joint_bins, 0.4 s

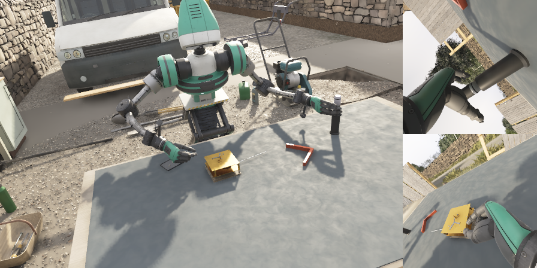R joints 31 61 -30 95 116 -37 20, 557 -209 865, -3 92 -39, 99 -4 -15, 3, tips 15 33 124, 16 60 125, 6 43 75, -10 40 66, -21 39 60. L joints -2 35 17 105 -16 -16 -38, 560 543 900, 57 82 0, -82 57 1, 96, tips 15 12 123, 21 -104 125, 4 -106 125, -12 -106 122, -28 -104 102. Torso joints 203. Base. Camera 1678 -369 1563, -87 16 -47, 26 96 -14

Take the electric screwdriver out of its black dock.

128 128 128 128 128 128 128 9 128 128 128 128 128 128 128 128 128 128 128 128 128 128 128 144 140 122 104 134 137 131 215 128 114 131 128 137 130 128 133 128 128 131 128 128 131 129 128 128 128 128
